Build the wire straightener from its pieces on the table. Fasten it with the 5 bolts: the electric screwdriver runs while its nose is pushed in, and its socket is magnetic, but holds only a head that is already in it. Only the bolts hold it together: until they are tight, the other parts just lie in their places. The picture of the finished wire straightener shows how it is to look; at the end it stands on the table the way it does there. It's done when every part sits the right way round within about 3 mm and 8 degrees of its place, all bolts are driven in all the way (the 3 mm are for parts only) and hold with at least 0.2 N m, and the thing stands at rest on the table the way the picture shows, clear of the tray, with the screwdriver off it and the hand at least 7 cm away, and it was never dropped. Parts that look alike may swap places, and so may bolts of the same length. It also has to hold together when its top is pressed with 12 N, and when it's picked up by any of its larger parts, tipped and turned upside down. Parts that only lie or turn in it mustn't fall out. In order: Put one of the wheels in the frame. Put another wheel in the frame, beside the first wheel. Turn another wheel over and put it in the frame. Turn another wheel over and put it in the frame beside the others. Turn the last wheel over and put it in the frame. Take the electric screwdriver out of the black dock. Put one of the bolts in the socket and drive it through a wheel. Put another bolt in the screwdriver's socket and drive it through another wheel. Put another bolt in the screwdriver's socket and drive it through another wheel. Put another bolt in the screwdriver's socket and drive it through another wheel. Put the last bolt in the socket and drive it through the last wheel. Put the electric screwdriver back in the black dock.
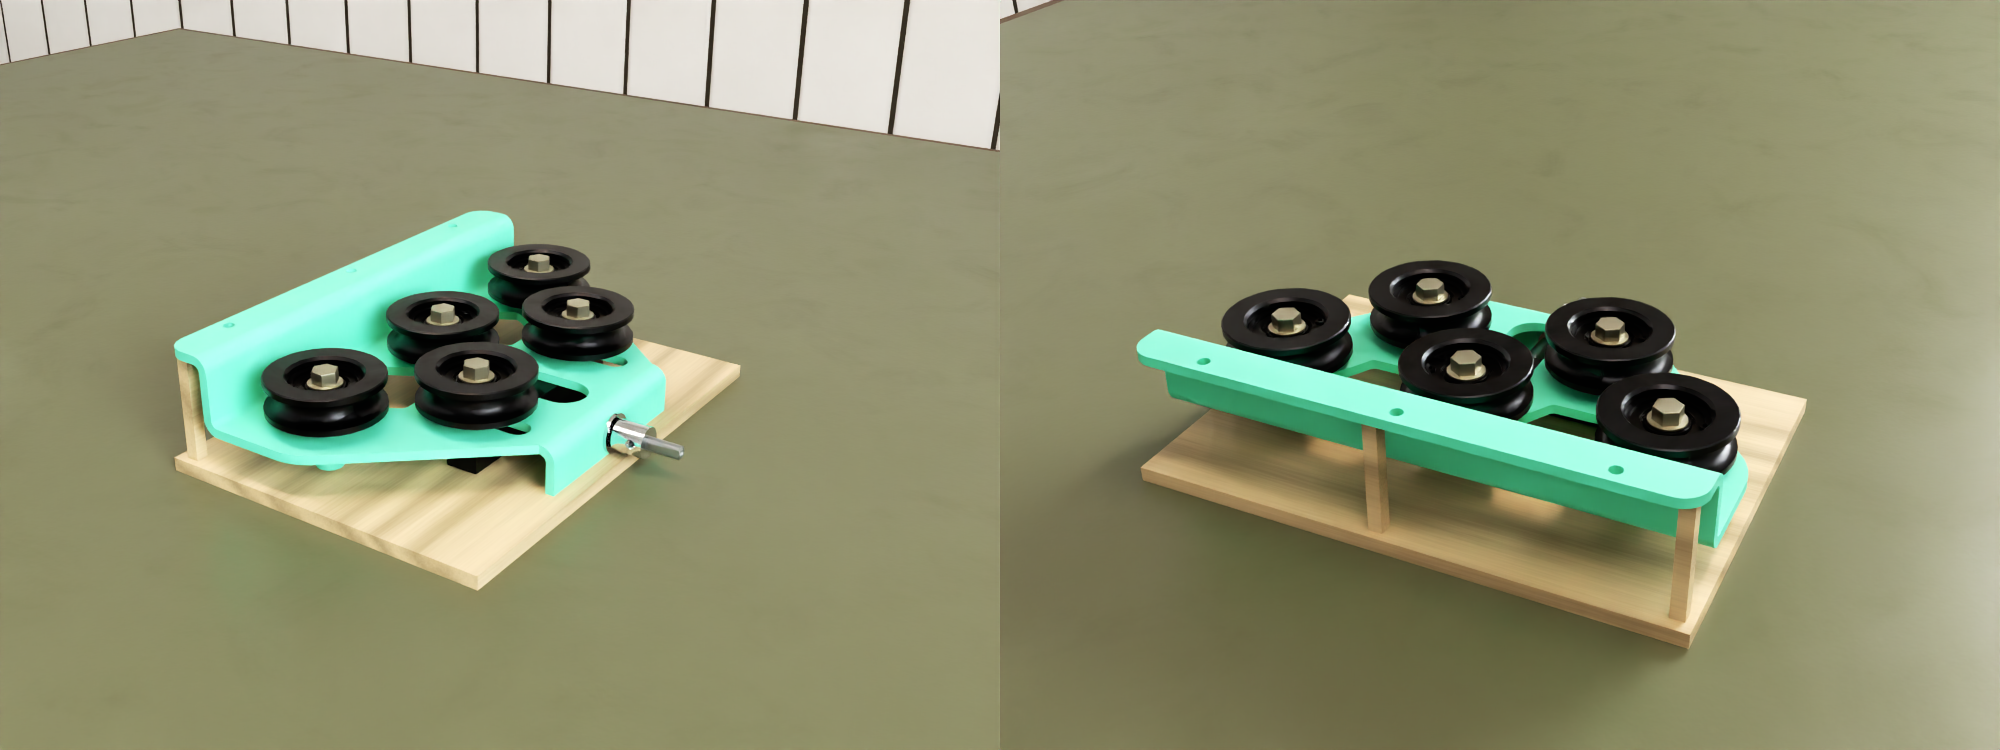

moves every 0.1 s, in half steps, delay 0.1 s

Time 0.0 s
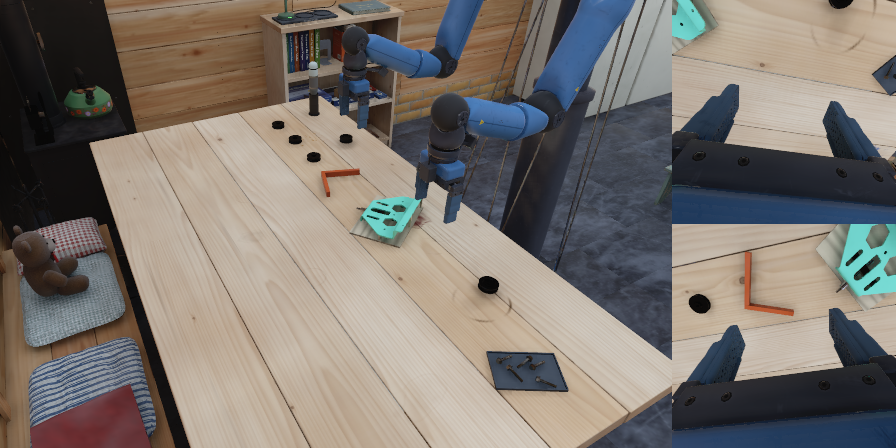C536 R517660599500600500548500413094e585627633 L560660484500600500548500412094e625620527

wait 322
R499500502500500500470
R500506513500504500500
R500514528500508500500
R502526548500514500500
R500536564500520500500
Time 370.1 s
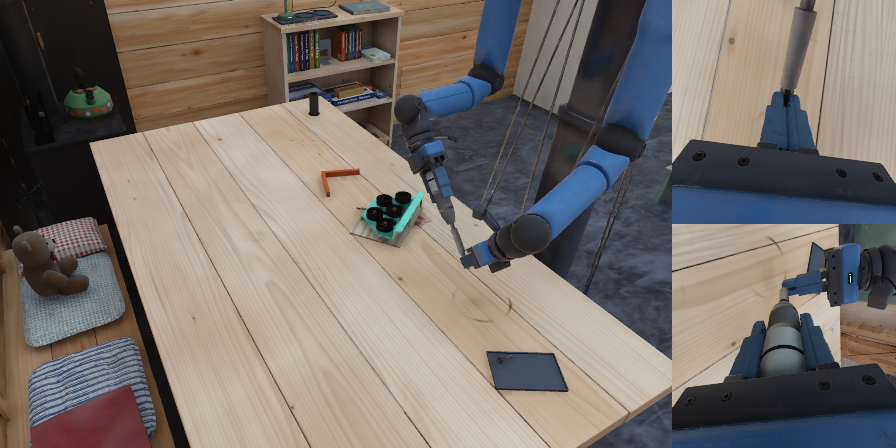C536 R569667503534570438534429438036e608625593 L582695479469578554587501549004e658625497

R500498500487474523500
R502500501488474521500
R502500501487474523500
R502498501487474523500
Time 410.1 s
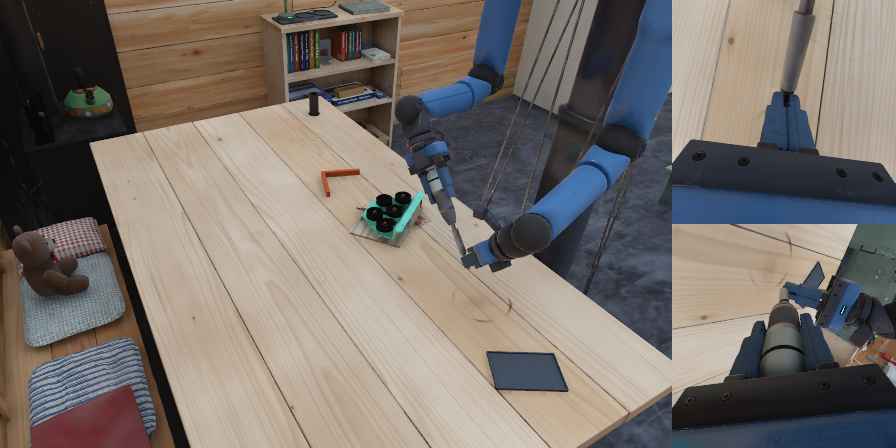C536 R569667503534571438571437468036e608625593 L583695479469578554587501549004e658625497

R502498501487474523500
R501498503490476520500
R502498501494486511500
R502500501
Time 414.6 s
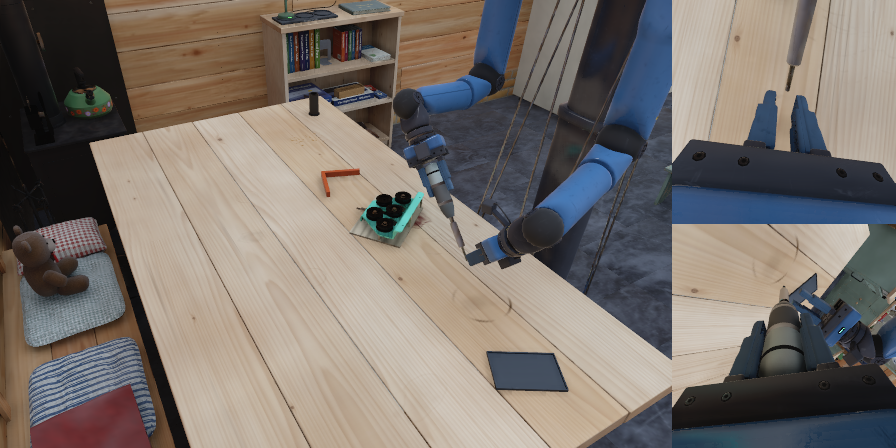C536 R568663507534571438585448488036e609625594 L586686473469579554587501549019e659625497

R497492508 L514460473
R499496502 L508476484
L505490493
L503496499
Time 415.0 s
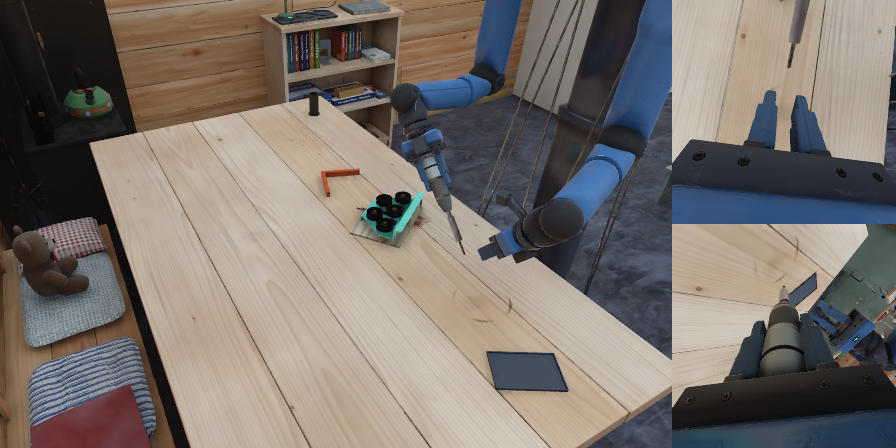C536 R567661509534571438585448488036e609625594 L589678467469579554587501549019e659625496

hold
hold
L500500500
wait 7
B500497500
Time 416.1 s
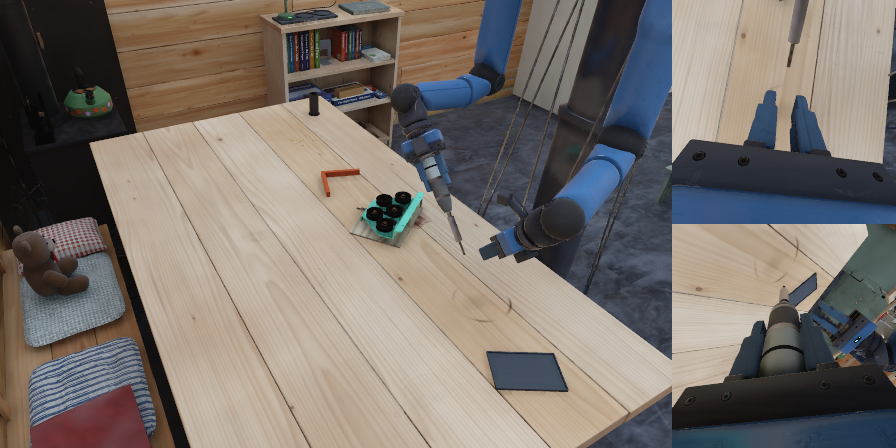C536 R567661508534571438585448488036e609625594 L589677467469579554587501548019e658625496

B500490500
B500481500
B500471500
B500462500
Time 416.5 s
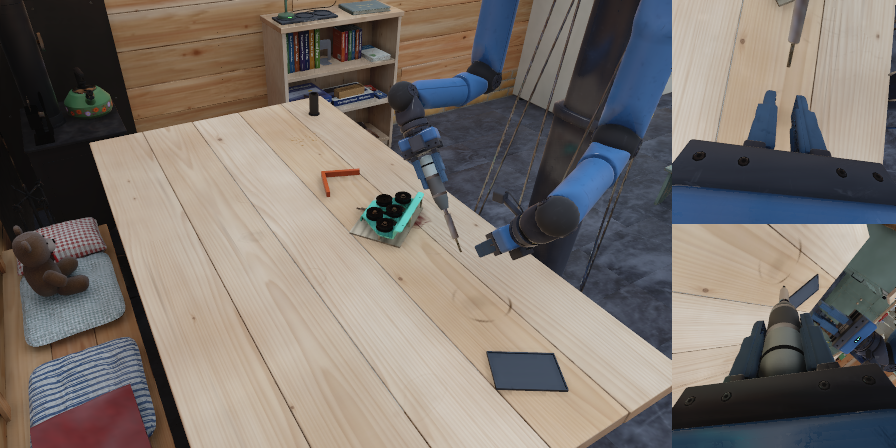C536 R565661513534571439585449488036e607625598 L587678471469578554587501548019e656625500

B499455500
B499451500
B500447500
B500446500
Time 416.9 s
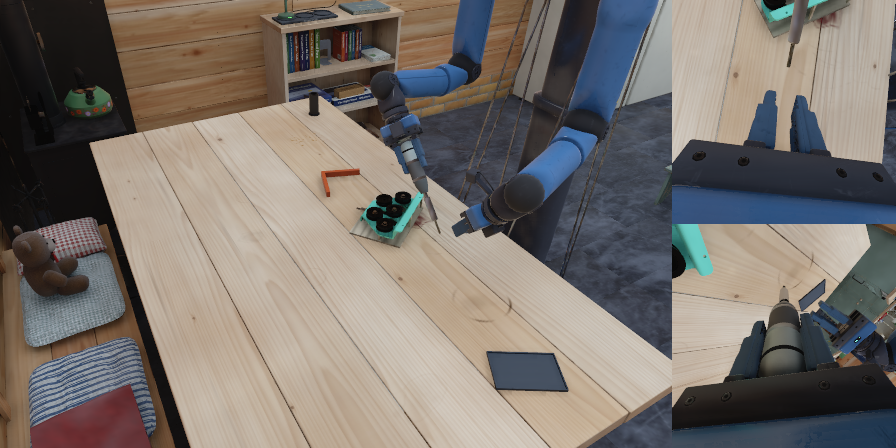C536 R554661532534571438585448488036e598625615 L576677491469579554587501548019e647625517

B499446500
B499448499
B500451499
B500456500
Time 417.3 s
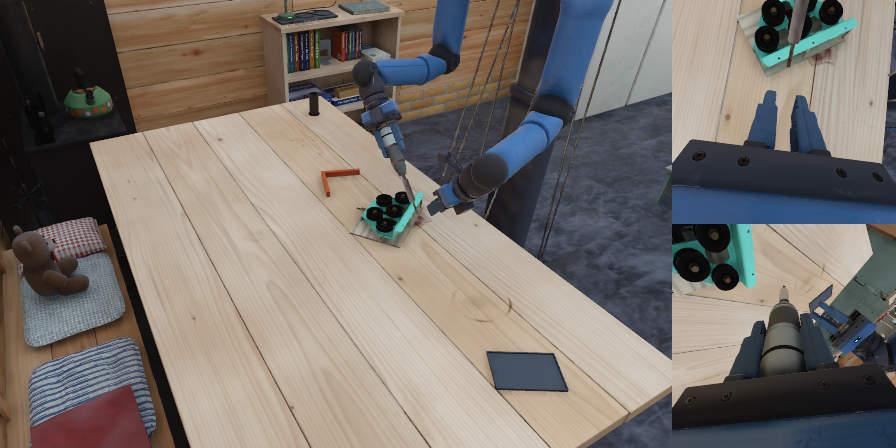C536 R543661553534571438585448488036e587625636 L565677512470579554588501548019e636625538

B499463500
B499472500
B500481500
B500490500
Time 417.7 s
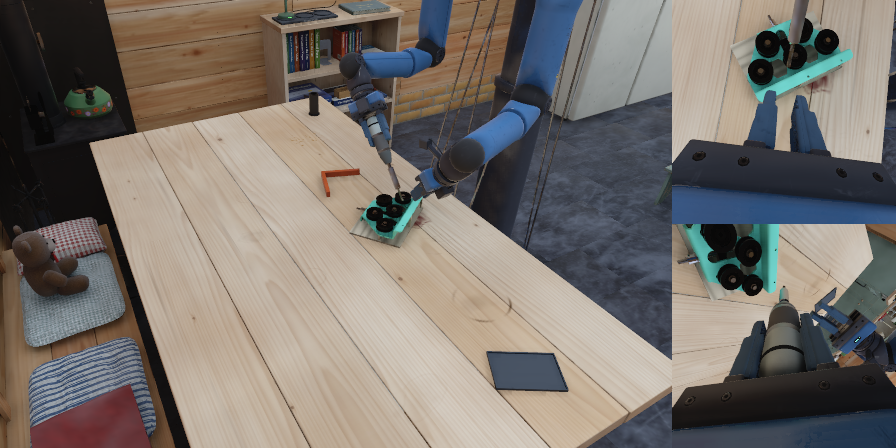C536 R535661567535571438585448488036e579625651 L557677526470579554588501548019e628625553

hold
hold
hold
hold
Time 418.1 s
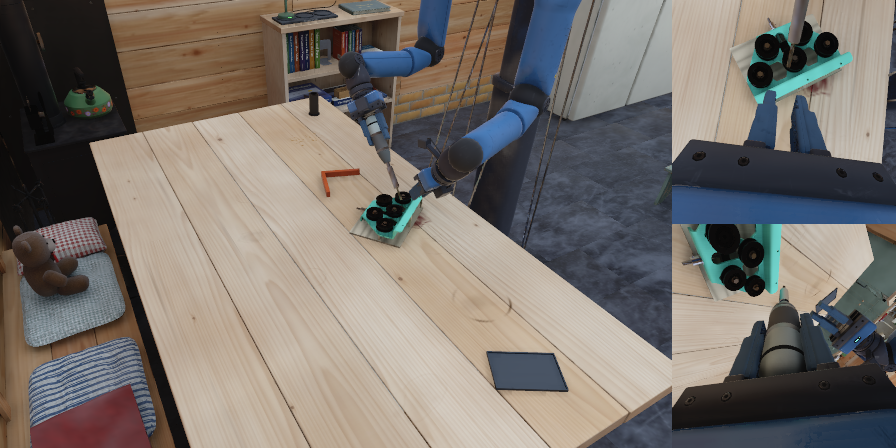C536 R535661567534571438585448488036e577625653 L557677526469578554588501548019e627625555

hold
hold
hold
hold
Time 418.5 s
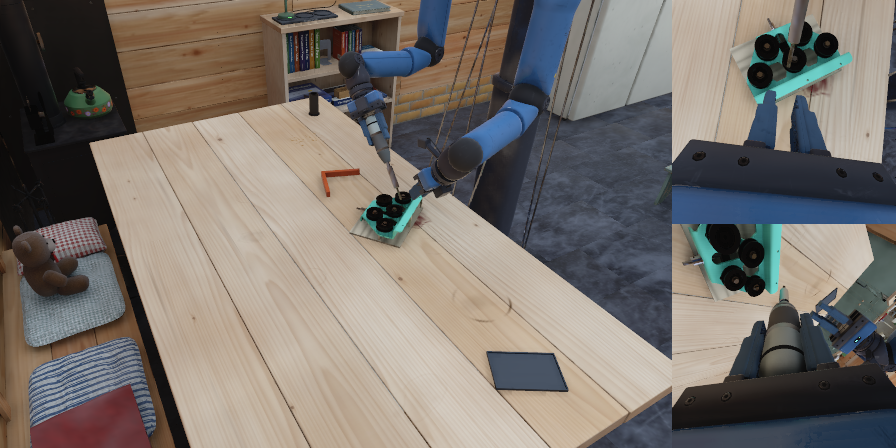C536 R535661568534571438585448488036e577625653 L557677526470579554588501548019e627625555

hold
hold
hold
hold
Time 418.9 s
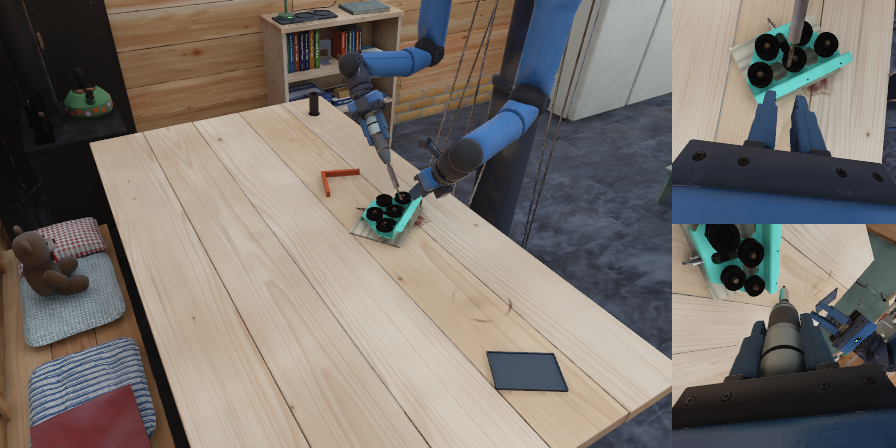C536 R535661567534571438585448488036e577625653 L557677526469578554588501548019e627625555

hold
hold
hold
hold
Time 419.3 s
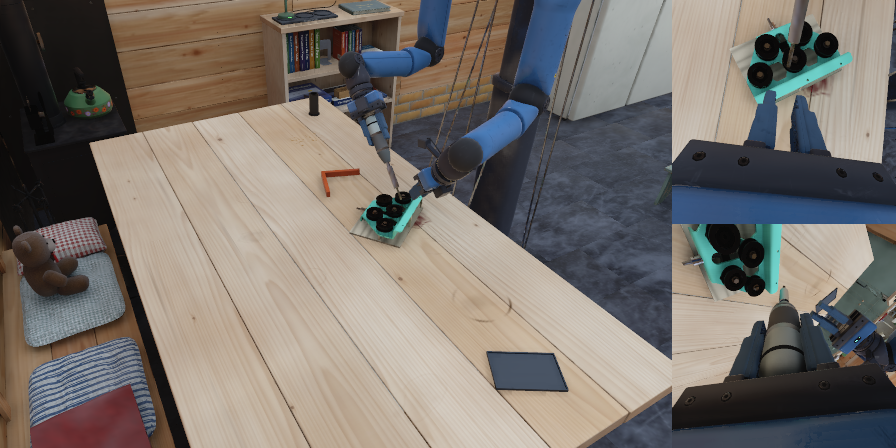C536 R535661568534571438585448488036e577625653 L557677526470579554588501548019e627625555

hold
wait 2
R502498501500500500500
R502498501503498503500
R504498500508494507500
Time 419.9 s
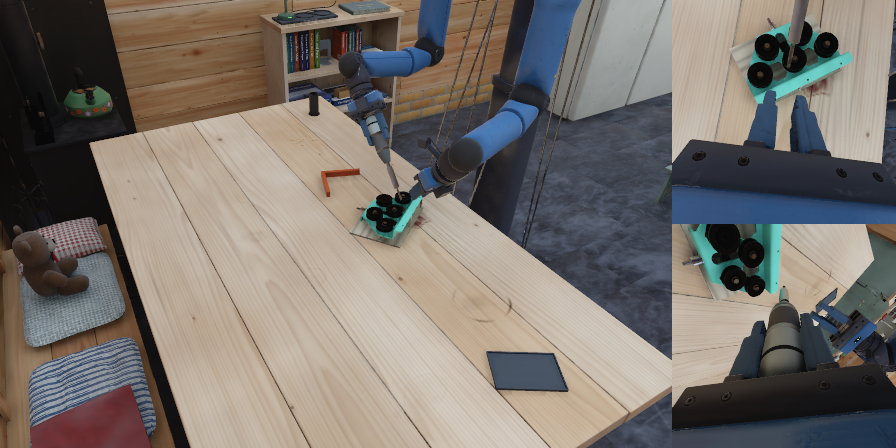C536 R535661568534571439585448488036e577625653 L557677526470579554588501548019e627625555

R507496498513490511500
R510498497520488516500
R513498500526484522500
R515496501529480526500
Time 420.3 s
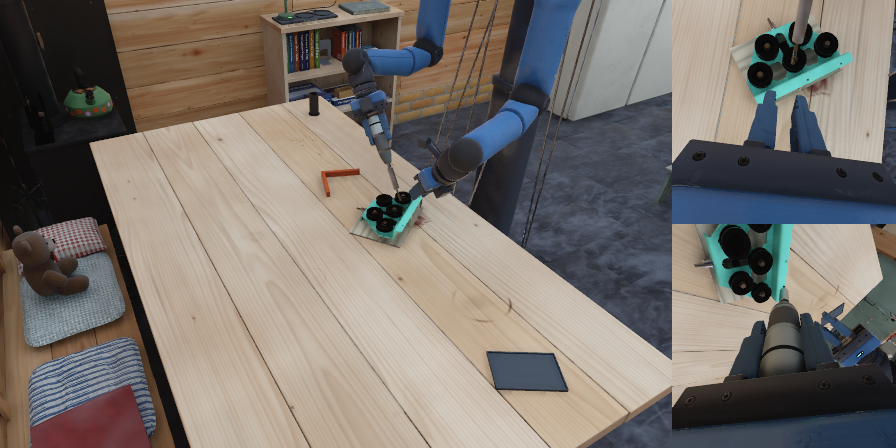C536 R536662567531580449590458488036e576625652 L557677526470579554588501548019e627625555

R517496500535478528500
R517496500538478531500
R515496501533480527500
R512494502528482523500
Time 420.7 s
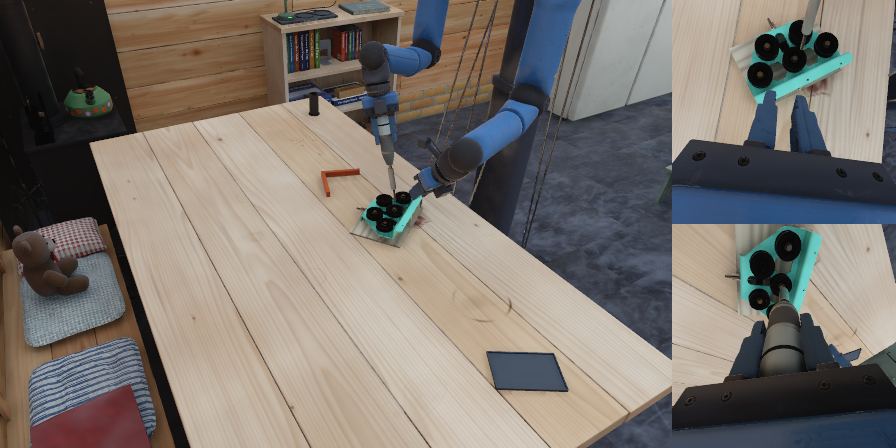C536 R540662568517596477598482496036e573624646 L557677526470579554588501548019e627625555

R508494501523486519500
R506496500519488513500
R504498500512492509500
R502500501507496505500
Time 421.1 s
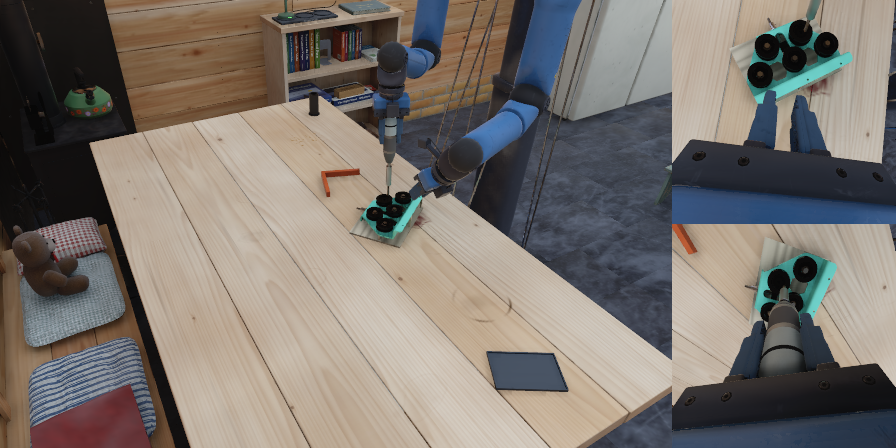C536 R542661568503600497600497506036e572623640 L557677526470579554588501548019e627625555

R502504501
R502506501
R502506501499500502500
R500504500
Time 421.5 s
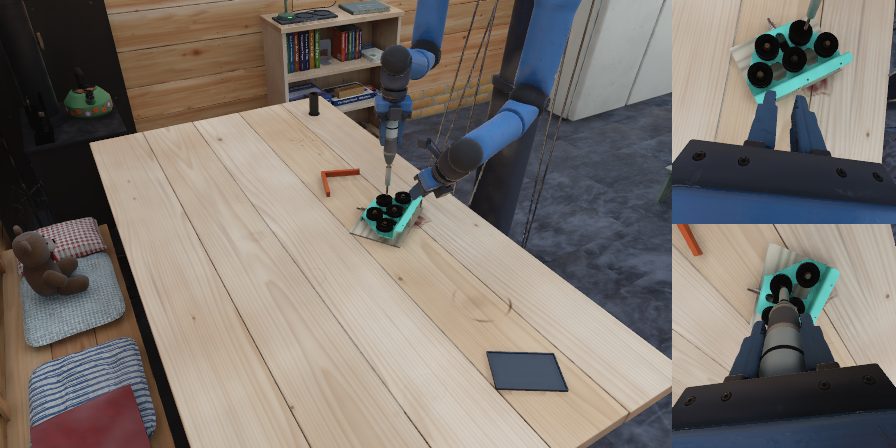C536 R542663568501600500600499507036e572623639 L557677526470579554588501548019e627625555

R500504500
R500504500
hold
hold
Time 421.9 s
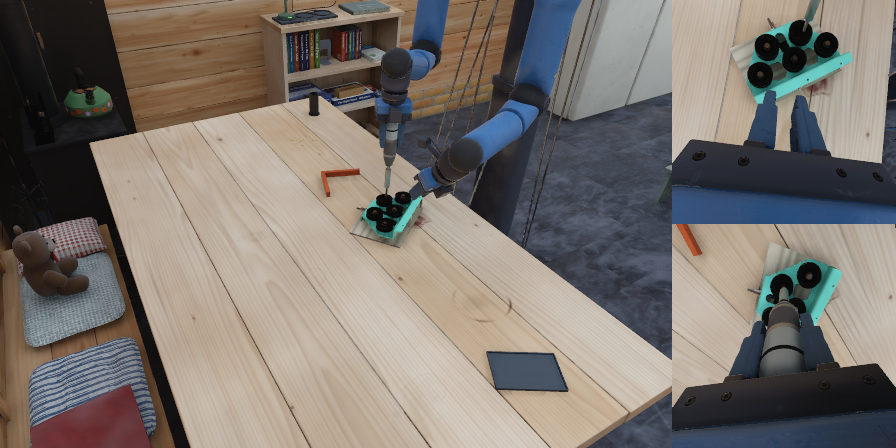C536 R542664568500600500600500507036e572623640 L557677526469579554588501548019e627625555

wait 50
R500500500
R498502499
R496502499
R494502498
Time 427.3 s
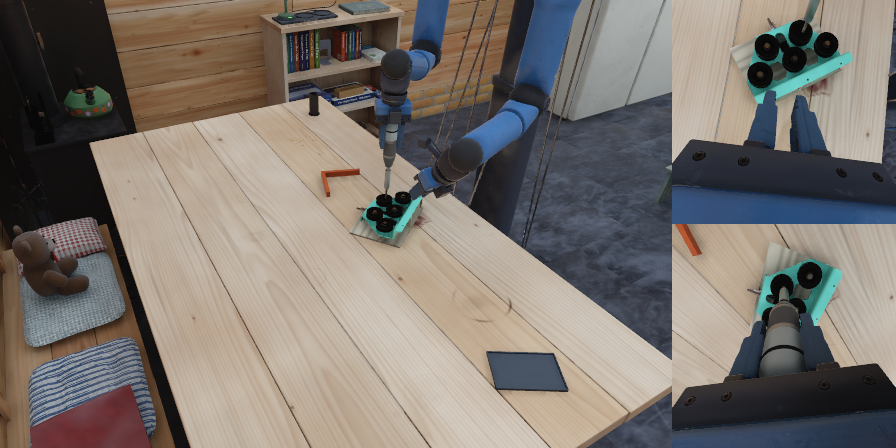C536 R542665568500600500600500507036e572623640 L557677526469579554588501548019e627625555

hold
R498498499
hold
hold
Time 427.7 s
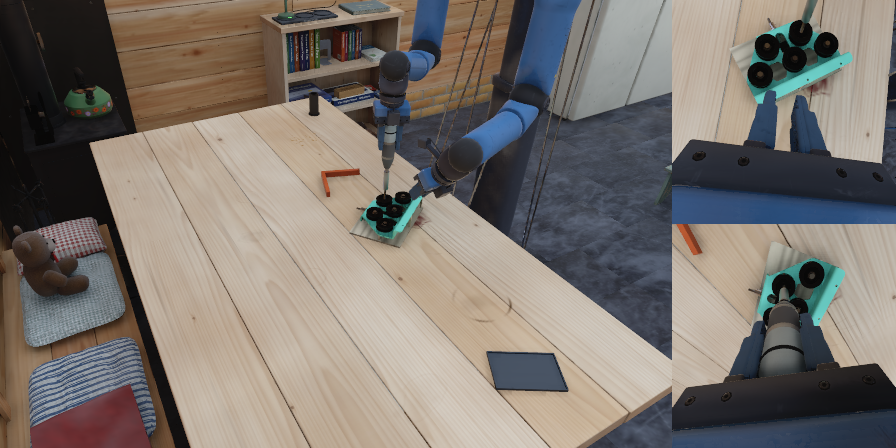C536 R541666567500600500600500507036e572623639 L557677526470579554588501548019e627625555

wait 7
R502498501
R499502502
R499504502
R500504500
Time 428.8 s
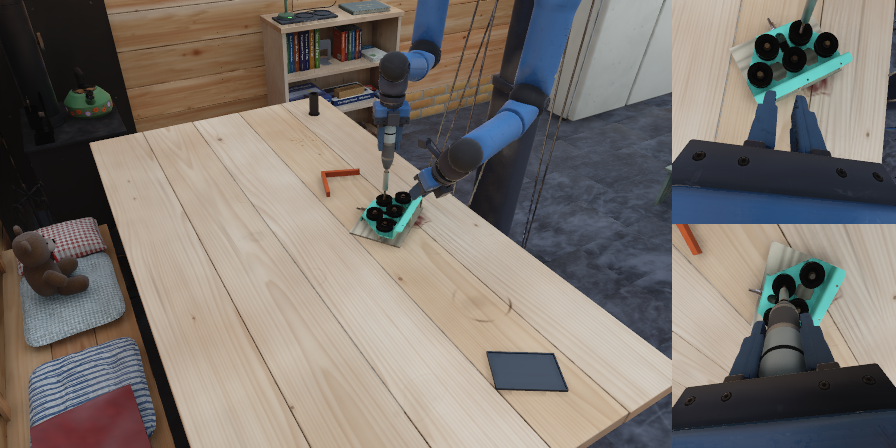C536 R541667567500600500600500507036e572623639 L557677526469579554588501548019e627625555

R502506501
R502506501
R502504501
hold
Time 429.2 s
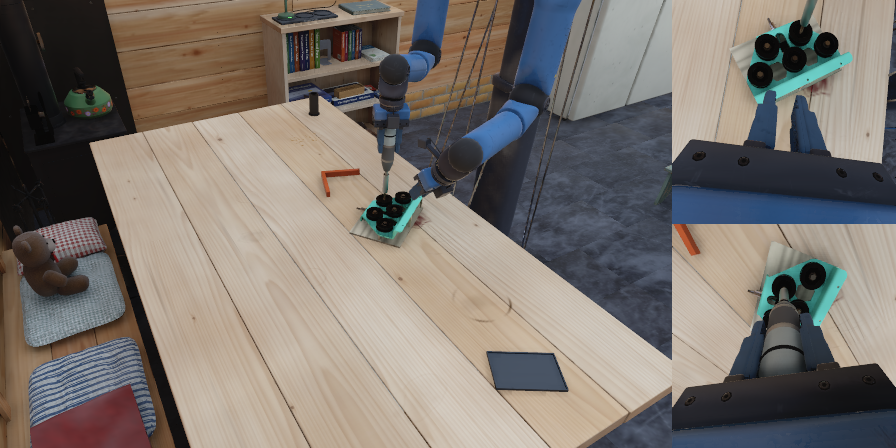C536 R541668567500600500600500507036e572623640 L557677526470579554588501548019e627625555

hold
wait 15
R500502500
R500508500
R502510501
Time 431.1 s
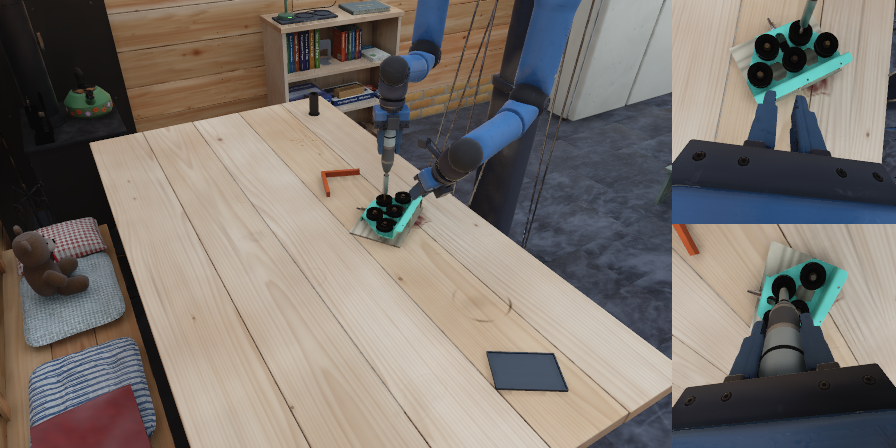C536 R541669567500600500600500507036e572623640 L557677526469579554588501548019e627625555

R502510501
R500510500
R500510500
R502510501
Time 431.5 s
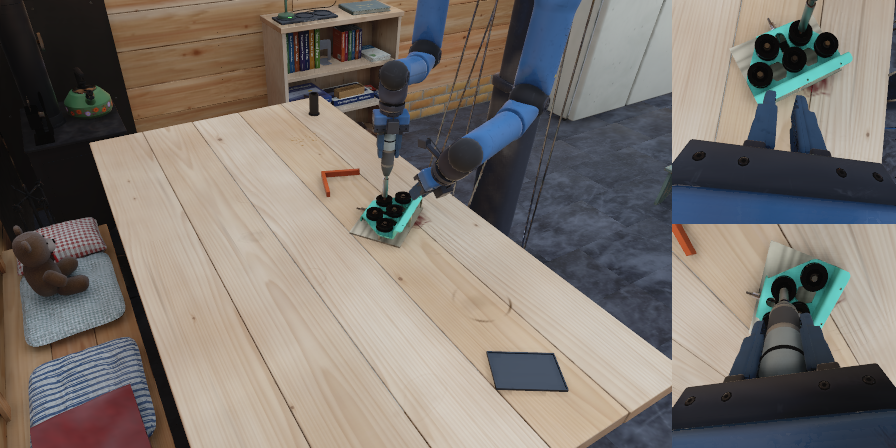C536 R541672567500600500600500507036e572624640 L557677526470579554588501548019e627625555

R502510501
R500510500
R499514502
R499514502
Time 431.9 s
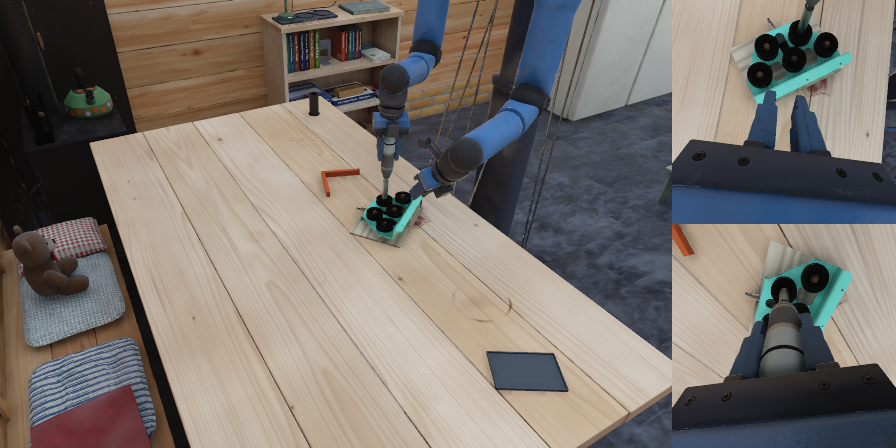C536 R541674567500600500600500507036e572623640 L557677526469579554588501548019e627625555

hold
R501512503
R502514501
hold
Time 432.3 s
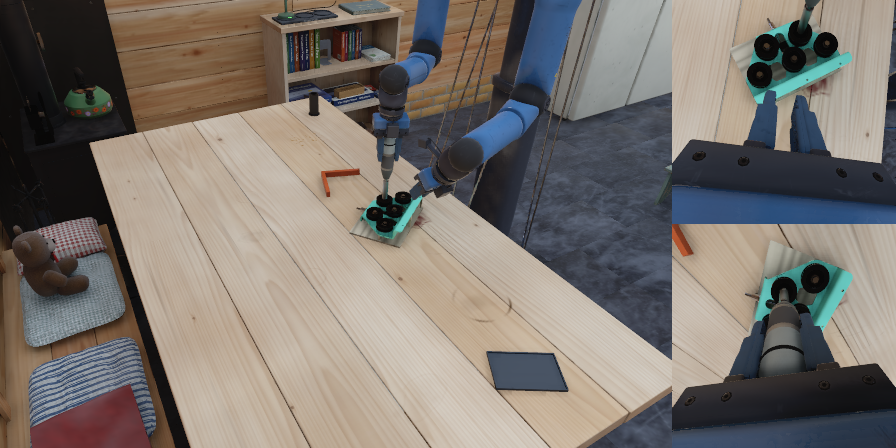C536 R541675567500600500600500507036e572623640 L557677526469579554588501548019e627625555

R499514502
hold
hold
R501514503
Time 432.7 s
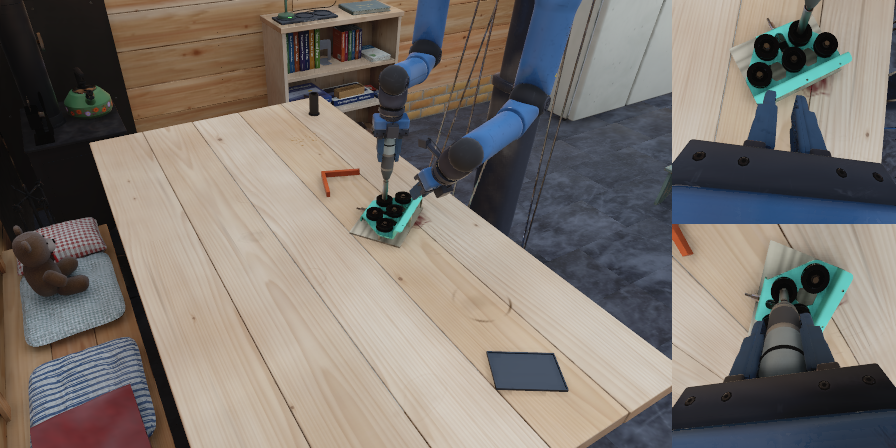C536 R541675567500600500600500507036e572623640 L557677526469579554588501548019e627625555

hold
hold
R499514502
hold
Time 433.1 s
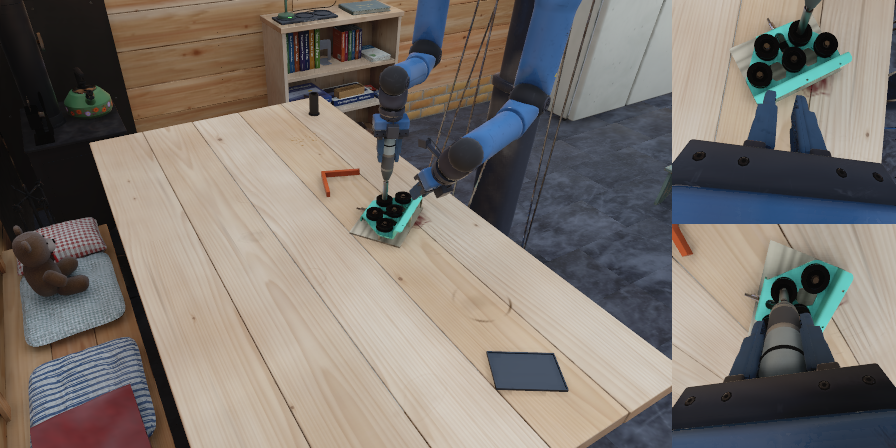C536 R541676567500600500600500507036e572624640 L557677526469579554588501548019e627625555

R499514502
hold
R501514503
hold
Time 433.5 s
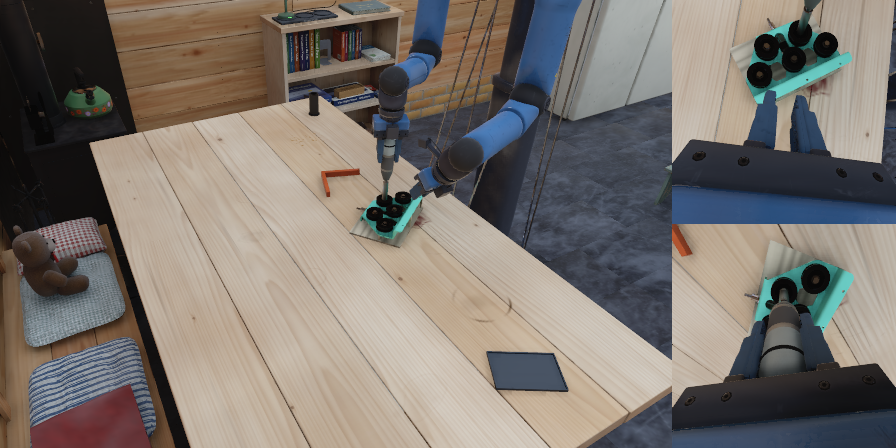C536 R541676567500600500600500507036e572624640 L557677526469579554588501548019e627625555

hold
R499514502
hold
R500514500
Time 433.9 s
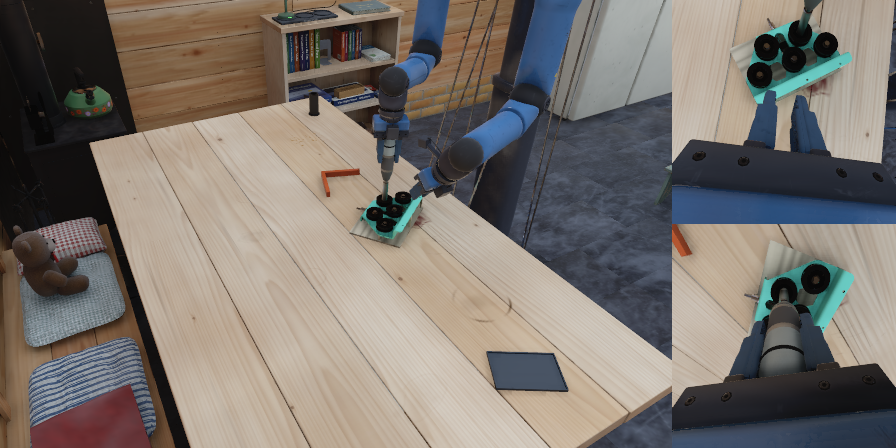C536 R541676567500600500600500507036e572624640 L557677526469579554588501548019e627625555

hold
hold
R502516501
hold
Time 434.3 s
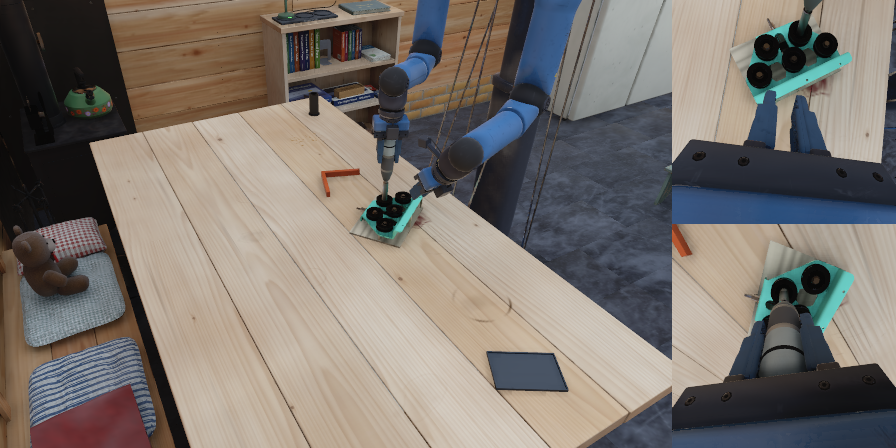C536 R541676567500600500600500507036e572623640 L557677526469579554588501548019e627625555

R499514502
hold
hold
hold
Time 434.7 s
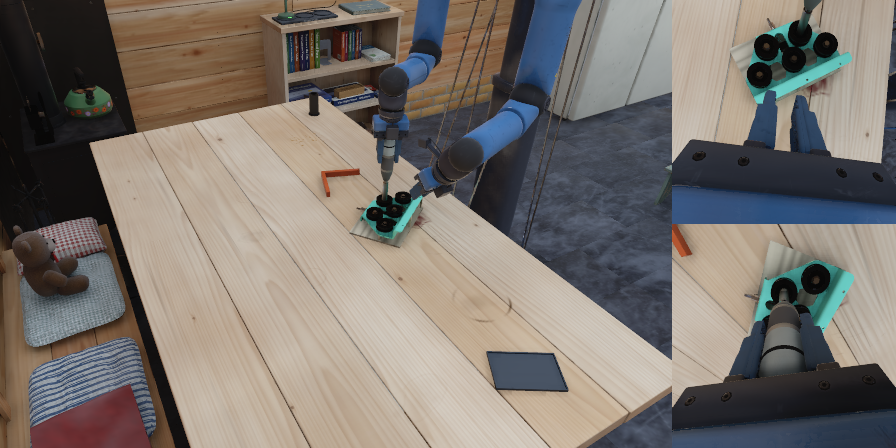C536 R541676567500600500600500507036e572624640 L557677526469579554588501548019e627625555

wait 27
R502506501
R502490501
R497464501501502498500
R488438504501504498500
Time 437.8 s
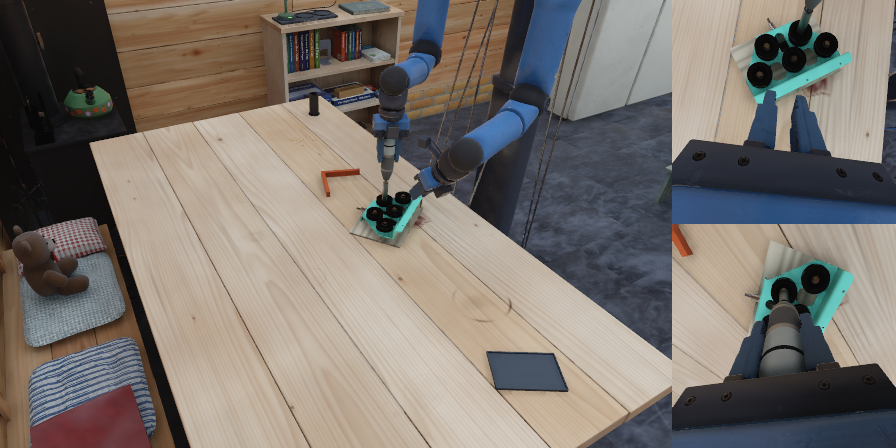C536 R541675567500600500600500507036e572624640 L557677526469579554588501548019e627625555

R464432510500510500500
R431454519500522500500
R410474529500528500500
R406486535500528500500
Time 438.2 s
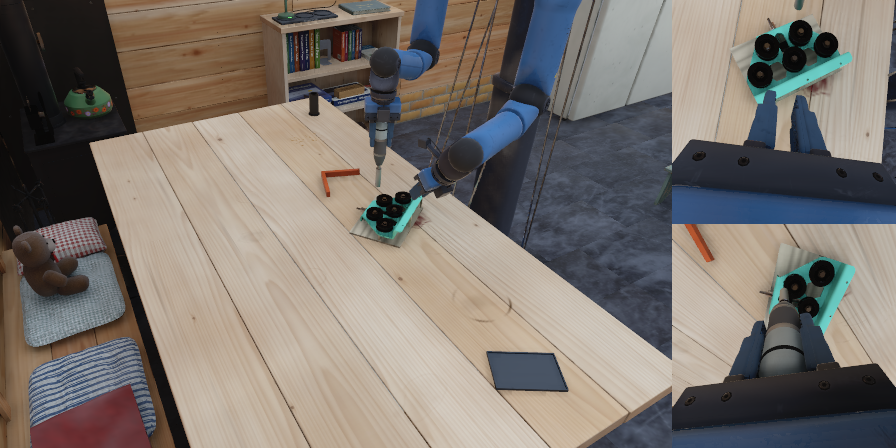C536 R533663570501600500600499498036e569623638 L557677526469578554588501548019e627625555

R406488540499528502500
R408484547501530503500
R411480550501530503500
R416482554500528500500
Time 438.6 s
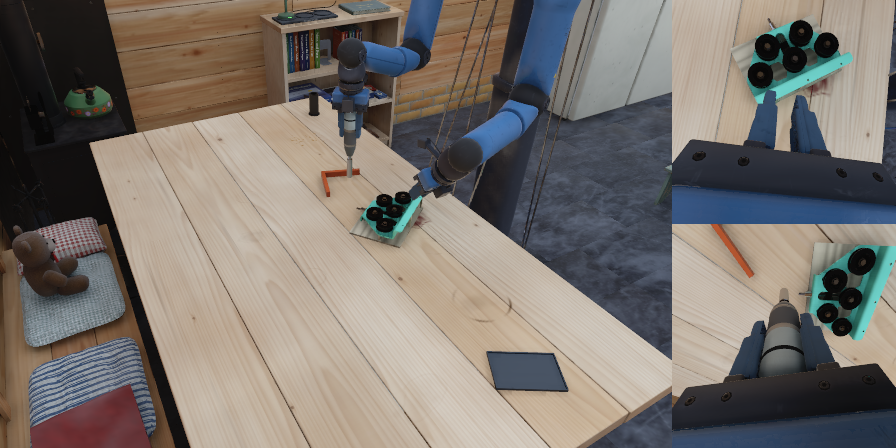C536 R512661578501600500597499476036e563622636 L557677526470579554588501548019e627625555

R419484562500528500500
R425484570501526503500
R428484578501526503500
R435484583500528500500
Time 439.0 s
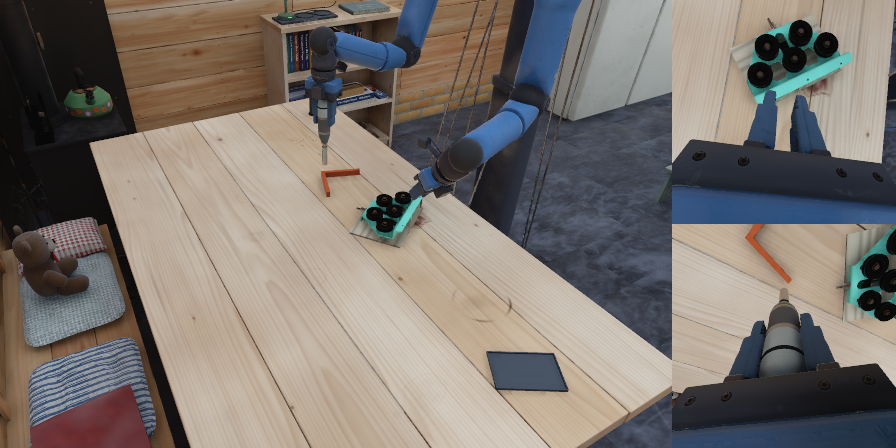C536 R493657592501600500590499456036e555620637 L557677526469578554588501548019e627625555

R442486583500528500500
R446486582502526501500
R449488586502526501500
R453490587502526501500
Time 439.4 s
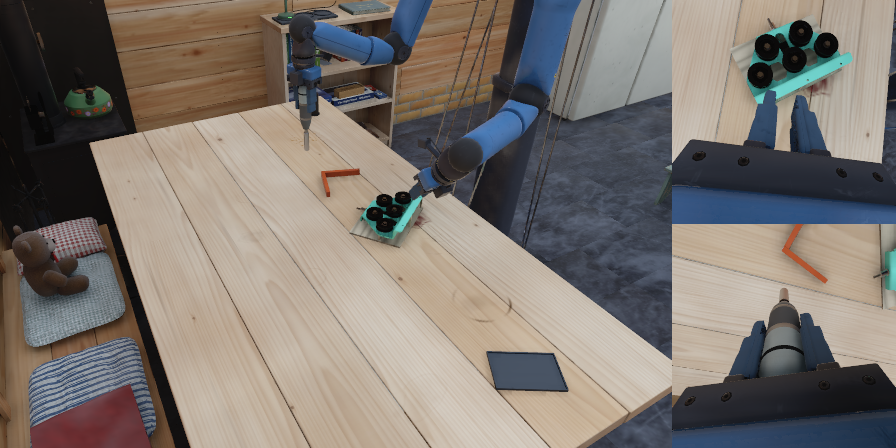C536 R479655610501600500578499438036e549619641 L557677526469579554588501548019e627625555

R455492588501526503500
R458492591499526502500
R465492596500526500500
R470494598502526501500
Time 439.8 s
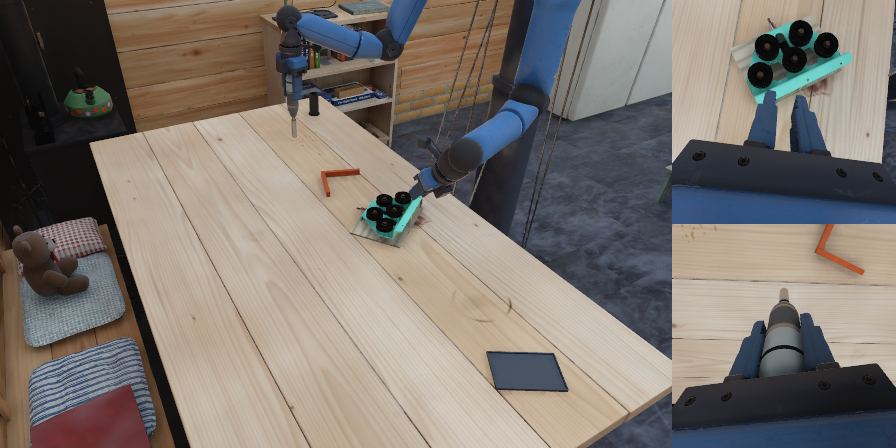C536 R469654630500600499564499423036e544618646 L557677526469579554588501548019e627625555

R472498598502526501500
R474500599500524500500
R474500599500524500500
R478504601502524501500
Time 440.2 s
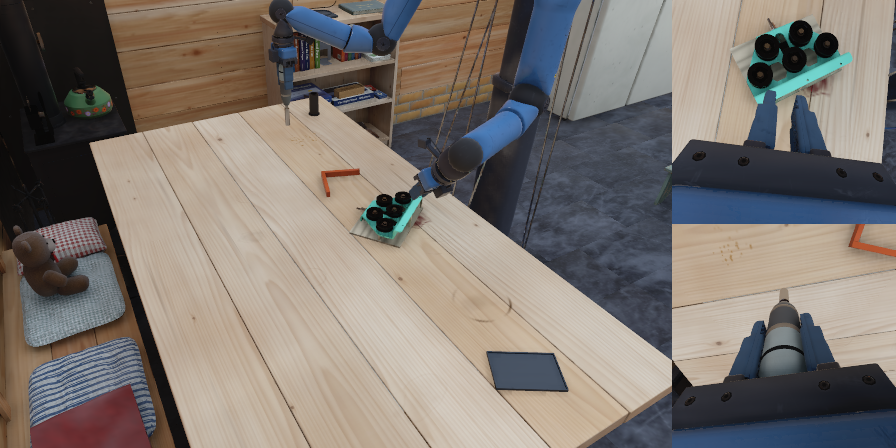C536 R462654652501600499548499412036e539616653 L557677526469579554588501548019e627625555

R484504601502524501500
R491502599500524500500
R497502599501524503500
R508506599502524501500
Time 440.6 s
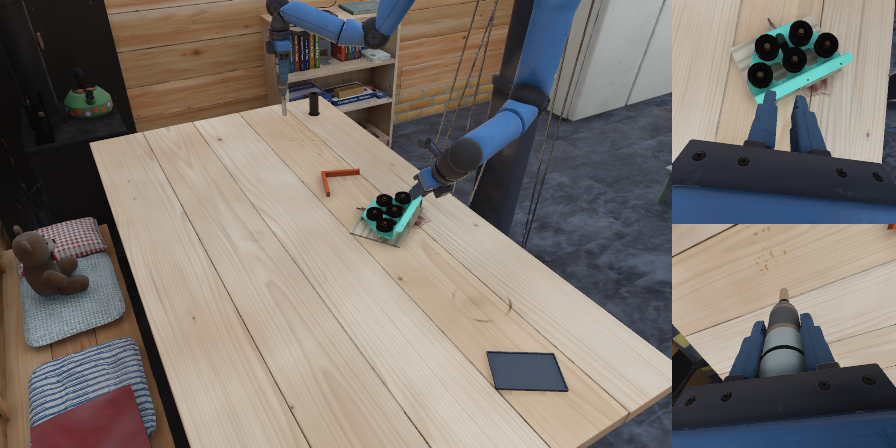C536 R458655675501600499531499405036e534613662 L557677526470579554588501548019e627625555

R514506599500524500500
R516504600500524500500
R519504599502522501500
R524506596502522501500
